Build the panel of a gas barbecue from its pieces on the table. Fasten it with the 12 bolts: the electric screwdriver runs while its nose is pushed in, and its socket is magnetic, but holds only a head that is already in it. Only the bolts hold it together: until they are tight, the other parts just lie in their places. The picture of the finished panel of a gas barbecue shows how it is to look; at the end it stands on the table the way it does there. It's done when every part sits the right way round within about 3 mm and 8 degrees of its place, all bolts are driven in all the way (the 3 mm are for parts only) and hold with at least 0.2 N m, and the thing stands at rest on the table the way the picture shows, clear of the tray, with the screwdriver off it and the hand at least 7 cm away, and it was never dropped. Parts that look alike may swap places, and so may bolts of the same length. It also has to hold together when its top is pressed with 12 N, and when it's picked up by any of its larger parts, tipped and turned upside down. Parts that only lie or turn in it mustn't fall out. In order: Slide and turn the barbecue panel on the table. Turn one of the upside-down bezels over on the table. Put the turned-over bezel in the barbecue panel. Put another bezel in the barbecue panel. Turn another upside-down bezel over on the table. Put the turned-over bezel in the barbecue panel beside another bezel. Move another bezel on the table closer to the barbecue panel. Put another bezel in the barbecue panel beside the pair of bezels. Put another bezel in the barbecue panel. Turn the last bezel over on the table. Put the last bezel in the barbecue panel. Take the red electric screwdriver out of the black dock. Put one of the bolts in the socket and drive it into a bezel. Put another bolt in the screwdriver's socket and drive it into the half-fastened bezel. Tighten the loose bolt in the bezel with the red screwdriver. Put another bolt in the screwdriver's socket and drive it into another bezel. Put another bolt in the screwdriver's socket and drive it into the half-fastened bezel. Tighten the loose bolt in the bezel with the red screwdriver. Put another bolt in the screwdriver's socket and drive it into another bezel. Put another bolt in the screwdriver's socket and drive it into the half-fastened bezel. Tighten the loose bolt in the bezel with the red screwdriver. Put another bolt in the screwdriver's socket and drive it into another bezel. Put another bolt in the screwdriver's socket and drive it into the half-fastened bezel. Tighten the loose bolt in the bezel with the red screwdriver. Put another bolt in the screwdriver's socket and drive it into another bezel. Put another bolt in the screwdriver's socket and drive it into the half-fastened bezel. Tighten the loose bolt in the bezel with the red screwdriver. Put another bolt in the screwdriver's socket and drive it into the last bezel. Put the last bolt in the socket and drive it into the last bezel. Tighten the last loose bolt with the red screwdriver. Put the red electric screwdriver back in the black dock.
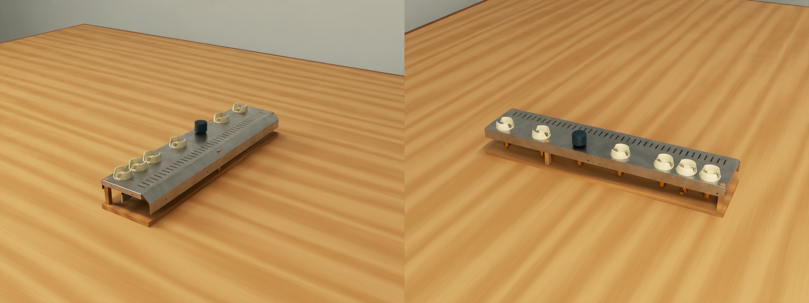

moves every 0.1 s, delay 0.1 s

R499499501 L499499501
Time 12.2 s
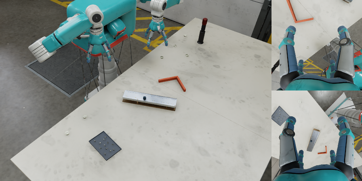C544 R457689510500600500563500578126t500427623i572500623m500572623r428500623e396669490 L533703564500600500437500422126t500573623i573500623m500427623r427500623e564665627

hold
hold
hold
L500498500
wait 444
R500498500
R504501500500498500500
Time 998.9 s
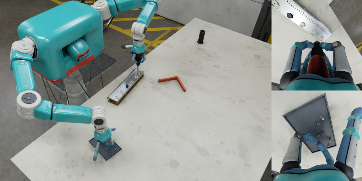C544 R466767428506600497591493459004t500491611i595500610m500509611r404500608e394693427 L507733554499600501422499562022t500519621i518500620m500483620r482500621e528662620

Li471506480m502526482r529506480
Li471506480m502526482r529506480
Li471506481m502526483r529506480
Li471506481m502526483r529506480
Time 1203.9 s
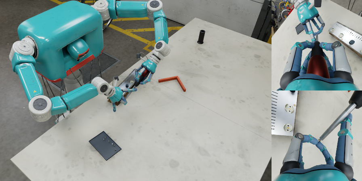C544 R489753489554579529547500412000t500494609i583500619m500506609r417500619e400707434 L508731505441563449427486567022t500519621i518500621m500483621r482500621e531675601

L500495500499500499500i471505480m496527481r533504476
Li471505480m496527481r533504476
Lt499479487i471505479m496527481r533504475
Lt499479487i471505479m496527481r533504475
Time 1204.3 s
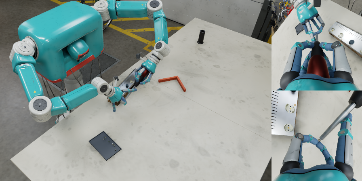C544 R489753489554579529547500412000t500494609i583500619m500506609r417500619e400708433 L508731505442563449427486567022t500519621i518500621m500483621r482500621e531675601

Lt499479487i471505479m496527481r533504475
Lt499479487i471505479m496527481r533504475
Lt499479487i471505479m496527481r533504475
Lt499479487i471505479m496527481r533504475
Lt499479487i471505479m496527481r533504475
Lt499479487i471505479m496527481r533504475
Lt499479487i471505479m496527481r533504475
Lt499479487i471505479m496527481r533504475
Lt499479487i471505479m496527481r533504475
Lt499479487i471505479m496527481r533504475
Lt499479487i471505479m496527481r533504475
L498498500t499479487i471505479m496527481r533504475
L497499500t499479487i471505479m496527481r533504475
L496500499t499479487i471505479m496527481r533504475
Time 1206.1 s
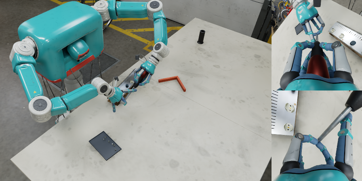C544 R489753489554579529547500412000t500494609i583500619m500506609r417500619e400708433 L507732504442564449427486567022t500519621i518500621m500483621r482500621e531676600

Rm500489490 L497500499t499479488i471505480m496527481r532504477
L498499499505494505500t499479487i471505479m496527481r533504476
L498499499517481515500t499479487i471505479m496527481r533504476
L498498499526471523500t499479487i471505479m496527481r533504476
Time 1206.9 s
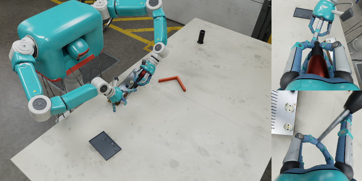C544 R489753489554579529547500412000t500494609i583500619m500506609r417500619e400707434 L506733504442564449425433502022t500519621i518500621m500483621r482500621e530670597

L499496499511486510500t499479488i471505480m496527481r533504476
L498499501503495503500t499479488i471505480m496527481r533504477
L499499500t499479488i471505480m496527481r533504477
Lt499479487i471505479m496527481r533504476
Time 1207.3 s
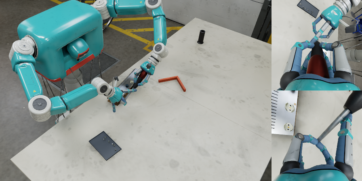C544 R489753489554579529547500412000t500495609i583500619m500506609r417500619e400707434 L506733504442564449438425477022t500519621i518500621m500483621r482500621e529666595

Lt499479487i471505479m496527481r533504476
Lt499479488i471505480m496527481r532504477
L499498500497502498500t499479488i471505480m496527481r532504477
L499498499489511491500t499479487i471505479m496527481r533504476
L498498499484517486500t499479488i471505480m496527481r533504476
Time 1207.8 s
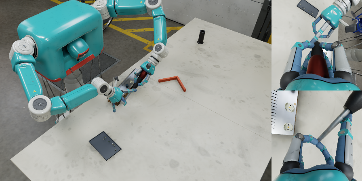C544 R489753489554579529547500412000t500495609i583500619m500506609r417500619e400707434 L506733504442563449435426482022t500519621i518500621m500483621r482500621e529666596

Rm500489491 L498499500488512490500t499479488i471505480m496527481r532504477
L498499500t499479488i471505480m496527481r532504477
Lt499479487i471505479m496527481r533504476
Lt499479487i471505479m496527481r533504476
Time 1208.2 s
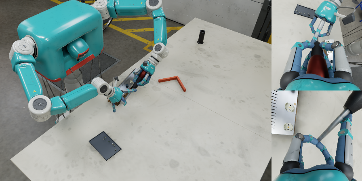C544 R489753489554579529547500412000t500495609i583500619m500506609r417500619e400707434 L506733504442563449426433501022t500519621i518500621m500483621r482500621e530669597

Lt499479488i471505480m496527481r532504477
Lt499479488i471505480m496527481r532504477
Rt500505496m500490492 Lt499479488i471505480m496527481r533504477
Rt500502498i501500500m500495496r499500500 Lt499479487i471505479m496527481r533504476
Rt500499500m500501500 Lt499479488i471505480m496527481r533504477
Rt500498500m500502500 Lt499479488i471505480m496527481r532504477
Rt500497500m500503500 Lt499479488i471505480m496527481r533504477
Rt500496500i499500501m500503500r501500501 Lt499479488i471505480m496527481r533504476
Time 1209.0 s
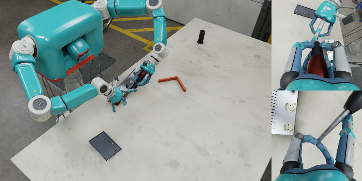C544 R489753489554579529547500412000t500494609i583500618m500507609r417500619e400707434 L506733504442563449426433501022t500519621i518500621m500483621r482500621e530669597

Ri500500501 Lt499479488i471505480m496527481r533504476
R500499502r501500501 Lt499479488i471505480m496527481r533504476
L499498500t499479488i471505480m496528481r533504476
L500498501t499479488i471505480m496527481r533504476
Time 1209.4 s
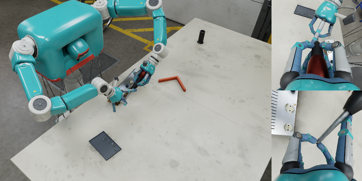C544 R489753489554579529547500412007t500490609i583500619m500510610r417500619e400707434 L506733504442563449426433501022t500519621i518500621m500483621r482500621e530669597

Rr499500500 L501497501t499479488i471505480m496527481r533504476
L504493504t499479488i471505480m496527481r533504476
L507488507i471505480m496527481r533504476
Rm500499500 L510486509i471505480m496527481r533504476
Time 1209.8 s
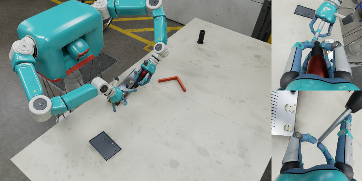C544 R489753489554579529547501412007t500490609i582500619m500510609r418500619e400707434 L508731505442563449426433501022t500519621i518500621m500483621r482500621e530669597

Ri501500499r501500501 L511486509i471505480m495527481r533504476
L508489507t499479487i471505480m495527481r533504476
Rr501500500 Li471505480m495527481r533504477
Rr499500500 Lt499479488i471505480m495527481r533504477
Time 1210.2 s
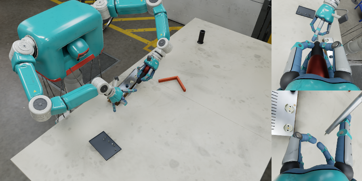C544 R489753489554579529547501412006t500490609i581500620m500509609r418500619e400707434 L512727508442563449426433501022t500519621i518500621m500483621r482500621e530667601

Lt499479488i471505480m495527481r533504477
Ri503500498r501500501 Lt499479487i471505480m495527481r533504476
Lt499479487i471505480m495527481r533504476
Ri504500498r501500500 Lt499479488i471505480m495527481r533504477
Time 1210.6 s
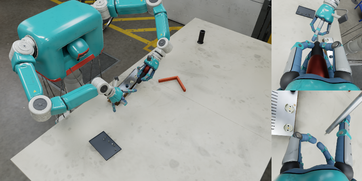C544 R489753489554579529547501412006t500490609i581500620m500509609r418500619e400707434 L511727508442563449426433501022t500519621i518500621m500483621r482500621e530666601

Ri504500497r499500499 Lt499479488i471505480m495527481r532504477
Ri505500497 Lt499479487i471505480m495527481r533504476
Rr497500498 Lt499479487i471505480m495527481r533504476
Ri505500497 Li471505480m495527481r533504476
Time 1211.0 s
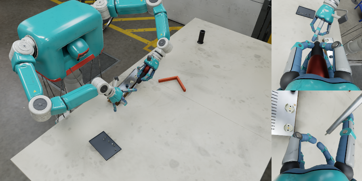C544 R489753489554579529547501412006t500490609i586500617m500509609r421500621e400707434 L511727508442563449426433501022t500519621i518500621m500483621r482500621e530666601

Ri502500498 Lt499479488i471505480m495527481r533504476
Ri501500500 Lt499479488i471505480m495527481r533504476
Ri499500501 Lt499479488i471505480m495527481r533504476
Ri499500501 Lt499479487i471505480m495527481r533504476
Ri495500503 Lt499479487i471505480m495527481r533504476
Ri496500503 Li471505480m495527481r533504476
Lt499479487i471505480m495527481r533504476
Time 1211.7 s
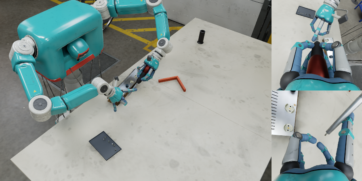C544 R489753489554579529547501412006t500490609i584500618m500509609r421500621e400707434 L511727508442563449426433501022t500519621i518500621m500483621r482500621e530667601

Lt499479488i471505480m495527481r533504477
Lt499479487i471505480m495527481r533504476
Lt499479487i471505480m495527481r533504476
Lt499479487i471505480m495527481r533504476
Ri501500499 Lt499479487i471505480m495527481r533504476
Lt499479487i471505480m495527481r533504476
Lt499479488i471505480m495527481r533504477
Lt499479488i471505480m495527481r532504477
Lt499479488i471505480m495527481r533504477
Ri503500498 Lt499479487i471505480m495527481r533504476
Lt499479487i471505480m495527481r533504476
Ri504500498 Lt499479488i471505480m495527481r533504477
Lt499479488i471505480m495527481r532504477
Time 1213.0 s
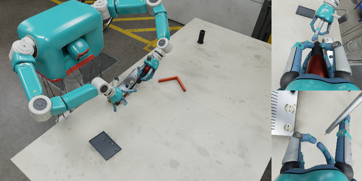C544 R489753489554579529547501412006t500490609i581500620m500509609r421500621e400707434 L511727508442563449426433501022t500519621i518500621m500483621r482500621e530666601

Ri505500497 Lt499479487i471505480m495527481r533504476
Ri503500498 Lt499479487i471505480m495527481r533504476
Lt499479487i471505480m495527481r533504476
Lt499479487i471505480m495527481r533504476
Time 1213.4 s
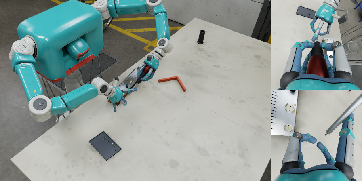C544 R489753489554579529547501412006t500490609i586500617m500509609r420500621e400707434 L511727508442563449426433501022t500519621i518500621m500483621r482500621e530666601

Lt499479487i471505480m495527481r533504476
Lt499479488i471505480m495527481r533504476
Lt499479488i471505480m495527481r533504476
Lt499479487i471505480m495527481r533504476
Lt499479487i471505480m495527481r533504476
Lt499479488i471505480m495527481r533504476
Ri499500500 Lt499479488i471505480m495527481r533504476
Lt499479488i471505480m495527481r533504476
Ri499500501 Lt499479487i471505480m495527481r533504476
Ri499500501 Lt499479487i471505480m495527481r533504476
Lt499479487i471505480m495527481r533504476
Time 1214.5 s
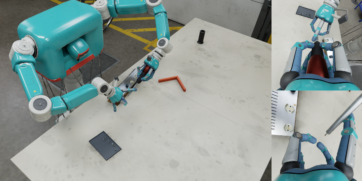C544 R489753489554579529547501412006t500490609i585500617m500509609r420500621e400707434 L511727508442563449426433501022t500519621i518500621m500483621r482500621e530667601

Lt499479488i471505480m495527481r533504476
Ri497500501 Lt499479487i471505480m495527481r533504476
Ri497500501 Lt499479487i471505480m495527481r533504476
Ri498500501 Lt499479487i471505480m495527481r533504476
Lt499479487i471505480m495527481r533504476
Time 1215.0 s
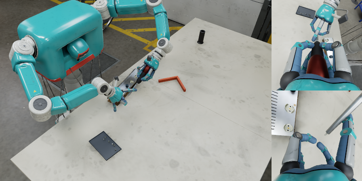C544 R489753489554579529547501412006t500490609i582500619m500509609r420500621e400707434 L511727508442563449426433501022t500519621i518500621m500483621r482500621e530667601

Lt499479487i471505480m495527481r533504476
Ri498500501 Lt499479487i471505480m495527481r533504476
Lt499479487i471505480m495527481r533504476
Ri497500501 Lt499479487i471505480m495527481r533504476
Lt499479487i471505480m495527481r533504476
Ri496500502 Lt499479487i471505480m495527481r533504476
Ri498500501 Lt499479487i471505480m495527481r533504476
Ri495500503 Lt499479487i471505480m495527481r533504476
Ri496500502 Lt499479488i471505480m495527481r533504477
Ri494500503 Lt499479488i471505480m495527481r533504477
Ri494500503 Lt499479487i471505480m495527481r533504476
